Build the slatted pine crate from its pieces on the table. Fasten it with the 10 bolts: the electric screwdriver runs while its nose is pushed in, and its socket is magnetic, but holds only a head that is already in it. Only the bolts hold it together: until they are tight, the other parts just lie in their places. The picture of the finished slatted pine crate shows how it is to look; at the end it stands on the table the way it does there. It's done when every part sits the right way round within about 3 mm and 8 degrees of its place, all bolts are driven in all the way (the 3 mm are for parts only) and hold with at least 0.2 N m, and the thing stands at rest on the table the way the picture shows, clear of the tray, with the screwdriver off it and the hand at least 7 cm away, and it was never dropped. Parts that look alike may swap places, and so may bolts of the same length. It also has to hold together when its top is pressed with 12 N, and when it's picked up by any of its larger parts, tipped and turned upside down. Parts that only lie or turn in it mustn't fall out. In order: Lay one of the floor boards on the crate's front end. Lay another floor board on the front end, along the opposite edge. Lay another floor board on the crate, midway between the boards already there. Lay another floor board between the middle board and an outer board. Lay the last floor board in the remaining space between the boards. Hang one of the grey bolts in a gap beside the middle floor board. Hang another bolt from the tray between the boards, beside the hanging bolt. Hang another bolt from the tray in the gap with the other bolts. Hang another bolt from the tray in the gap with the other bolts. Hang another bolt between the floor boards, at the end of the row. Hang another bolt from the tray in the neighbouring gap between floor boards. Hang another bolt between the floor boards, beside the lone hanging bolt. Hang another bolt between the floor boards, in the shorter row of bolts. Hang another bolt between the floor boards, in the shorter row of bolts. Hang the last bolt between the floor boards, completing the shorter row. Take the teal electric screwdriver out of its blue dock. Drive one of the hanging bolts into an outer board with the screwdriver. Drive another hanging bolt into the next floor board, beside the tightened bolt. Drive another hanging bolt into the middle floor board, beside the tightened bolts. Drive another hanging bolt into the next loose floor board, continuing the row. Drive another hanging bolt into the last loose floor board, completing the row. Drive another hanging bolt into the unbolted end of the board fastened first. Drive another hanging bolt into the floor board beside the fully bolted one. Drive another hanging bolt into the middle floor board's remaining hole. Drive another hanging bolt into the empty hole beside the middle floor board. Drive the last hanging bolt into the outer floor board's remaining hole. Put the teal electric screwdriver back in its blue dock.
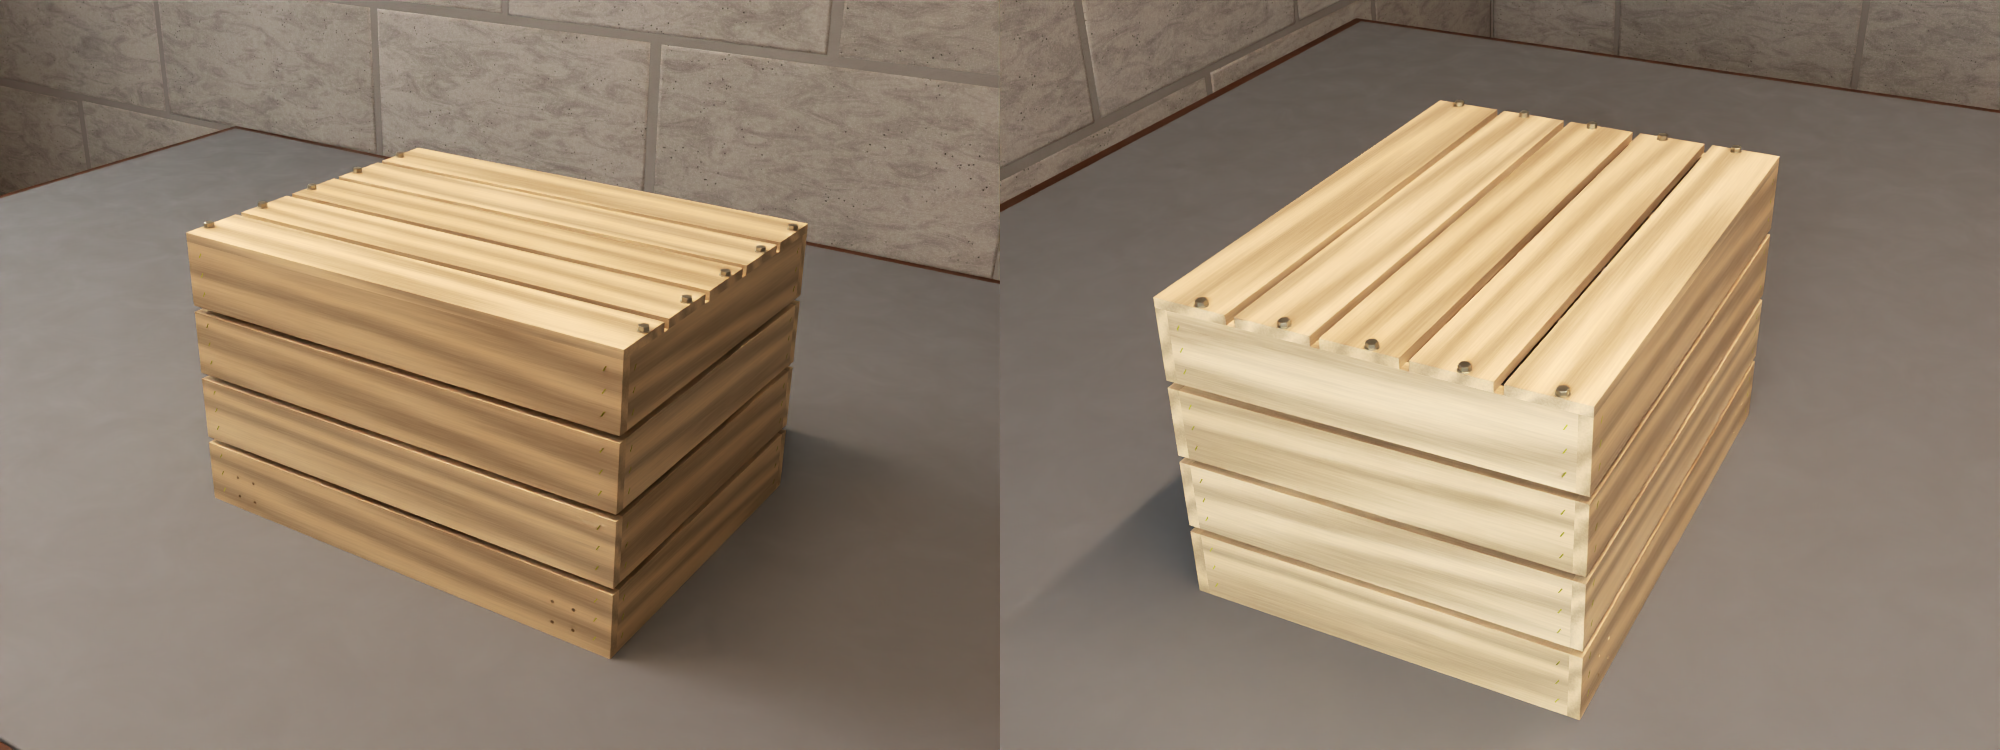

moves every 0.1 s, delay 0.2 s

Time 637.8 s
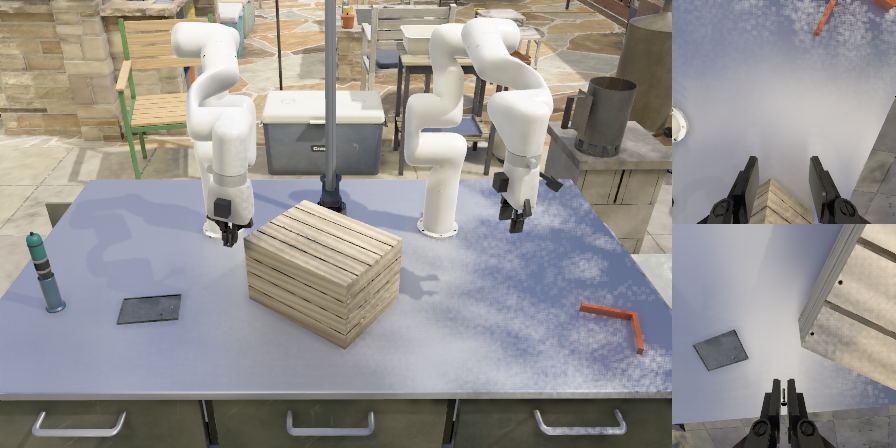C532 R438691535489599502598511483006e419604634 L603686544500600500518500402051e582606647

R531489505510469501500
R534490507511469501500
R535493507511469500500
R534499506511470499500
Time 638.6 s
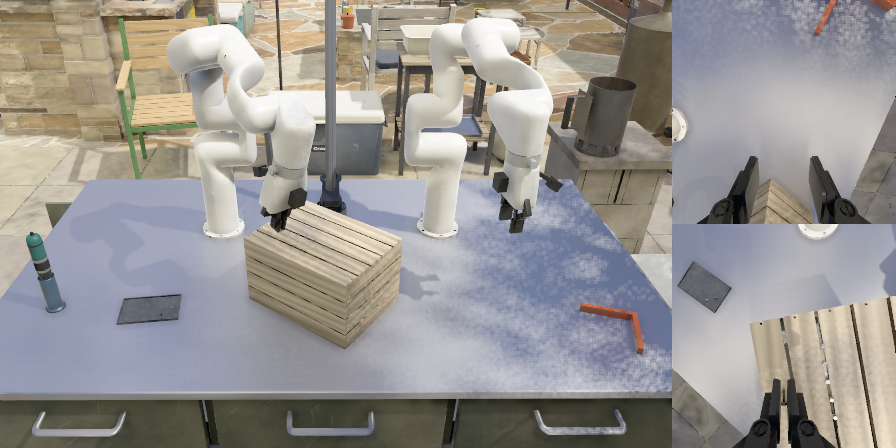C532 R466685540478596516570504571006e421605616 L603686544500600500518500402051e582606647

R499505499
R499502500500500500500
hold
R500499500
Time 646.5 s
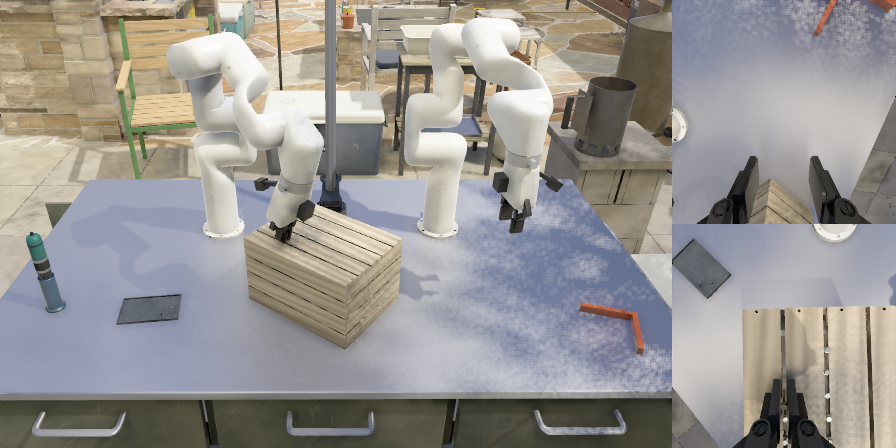C532 R468692540477596518562500578006e421606612 L603686544500600500518500402051e582606647

R501500500500500500514
R501500500500500500505
hold
hold
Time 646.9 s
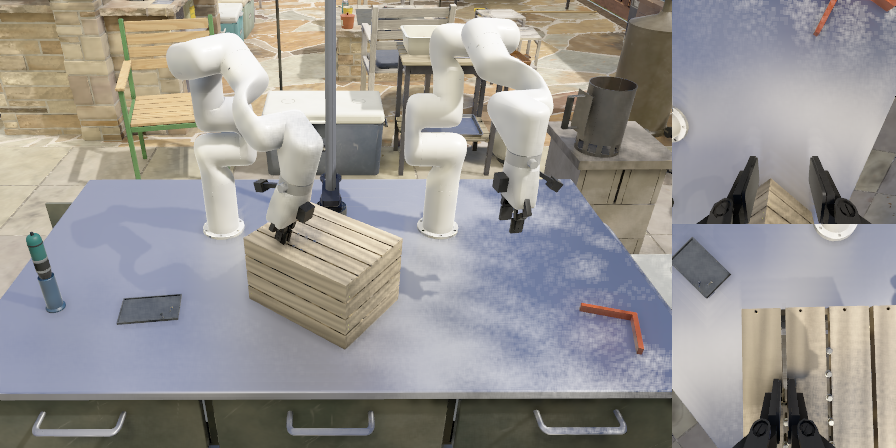C532 R468693540477596518562500578006e421606612 L603686544500600500518500402051e582606647

hold
hold
hold
hold
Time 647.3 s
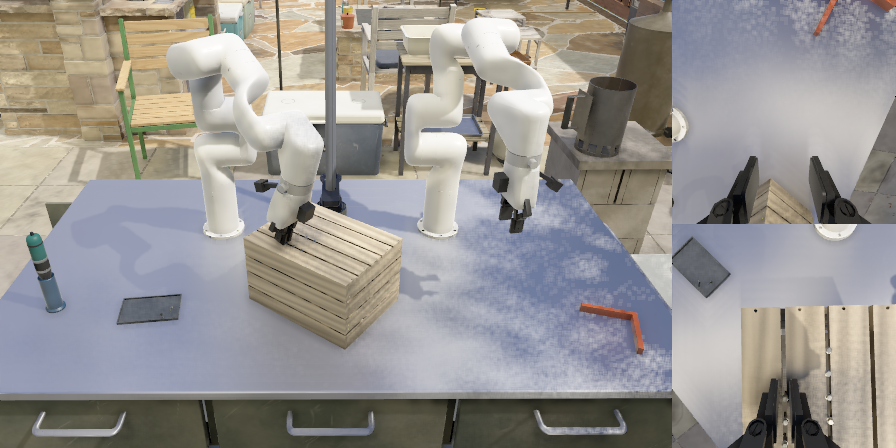C532 R468693540477596518562500578011e421606612 L603686544500600500518500402051e582606647

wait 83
R500497500
R500491500
R497484500498506500500
R493479499494515500500
R486481497490523499500
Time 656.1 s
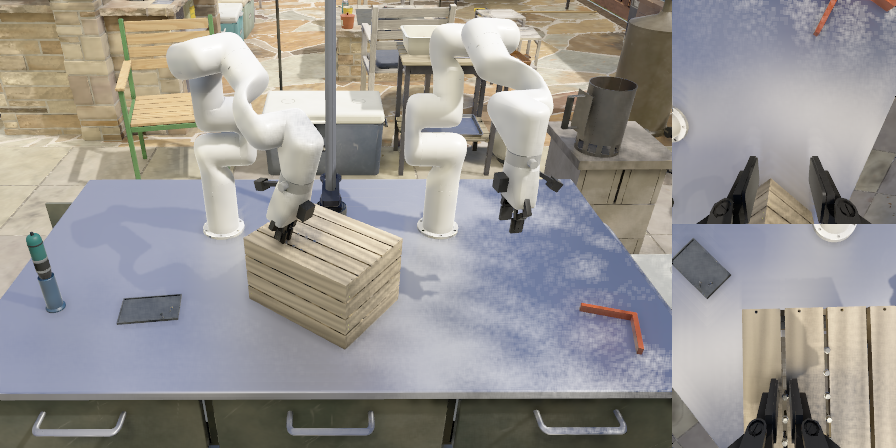C532 R468691540477596518562500578011e421606613 L603686544500600500518500402051e582606647

R479487496489527499500
R471495494489530498500
R469501495489530497500
R469505495490530497500
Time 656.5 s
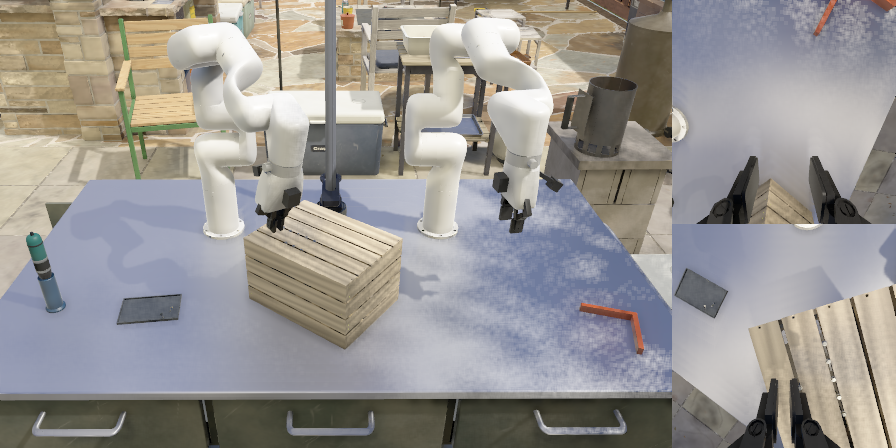C532 R462684539483598512583508555011e420604622 L603686544500600500518500402051e582606647

R469508494491530496500
R468511493491530495500
R469511494491530495500e505503521
R469512495492531494500
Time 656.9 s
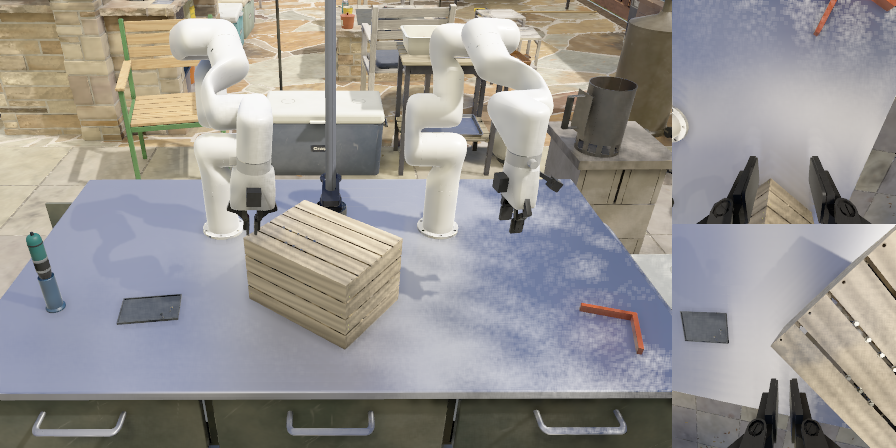C532 R448685537491600503599509510011e419604634 L603686544500600500518500402051e582606647

R471512495493530493500
R470514495493531492500
R473515495494530492500
R474516496495530491500
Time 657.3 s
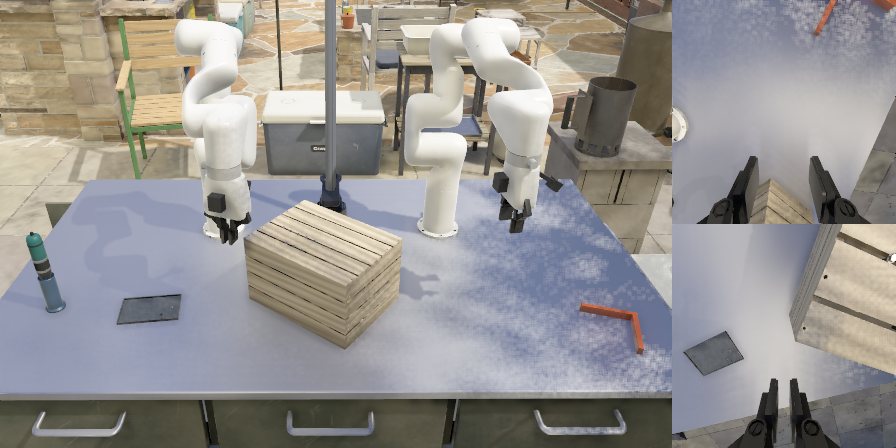C532 R435691534499600494593499464011e420605641 L603686544500600500518500402051e582606647

R473516495495530491500
R473516494495530490500
R474518495497529489500
R474518496497529488500
